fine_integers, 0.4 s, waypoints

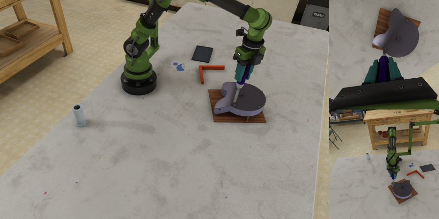R 460 -12 217, -2 -2 -100, 60 80 -3, 28. Camera 542 -841 811, -31 64 -70, 90 44 1
45994,-1191,21743,-9905,-29670,480,2772

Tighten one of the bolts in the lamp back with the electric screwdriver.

46487,-442,20653,-9943,-29712,842,0
